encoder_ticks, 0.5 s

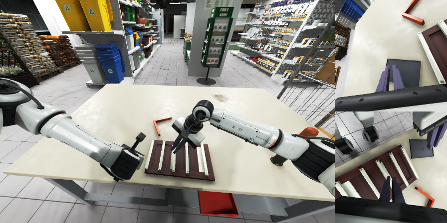R joints 68 25 -75 93 -101 78 -77, 471 -6 62, 1 34 -94, 63 72 27, 7. L joints 98 28 -131 127 -138 92 97, 453 235 56, 59 41 -70, -4 -85 -53, 11. Torso joints 317. Base. Head 4 38. Camera 156 6 539, 79 6 -61, 7 -100 0
2826,2331,1197,3101,899,2935,1172,7,3167,2368,556,3487,480,3096,3153,11,317,0,0,2048,2094,2480

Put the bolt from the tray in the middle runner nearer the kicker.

2754,2395,1257,3128,937,2852,1317,9,3202,2359,535,3493,505,3069,2918,11,315,0,0,2048,2093,2480
